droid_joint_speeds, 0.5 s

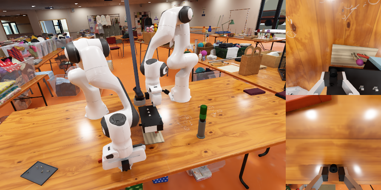R joints 13 39 1 114 -2 27 15, 640 -213 18, 0 -1 -100, 0 100 -1, 19. L joints -3 -5 57 154 10 29 -45, 311 35 150, 0 0 -100, 100 0 0, 13. Camera 1190 -217 651, -88 19 -43, 24 97 -7

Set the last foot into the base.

[0.00, 0.00, 0.00, 0.00, 0.00, 0.00, 0.00, 0.85, 0.00, 0.00, 0.00, 0.00, 0.00, 0.00, 0.00, 0.65]
